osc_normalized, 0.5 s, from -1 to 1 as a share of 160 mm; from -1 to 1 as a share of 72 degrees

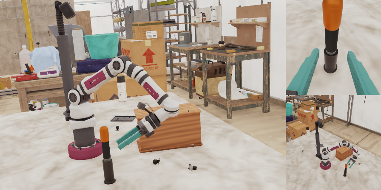R 120 -336 149, -88 6 -48, 8 100 -4, 52. Camera -60 -1504 608, 23 95 -22, 96 -25 -8

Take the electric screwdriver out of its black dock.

[-0.084, -0.010, -0.041, 0.022, 0.002, 0.007, -0.30]
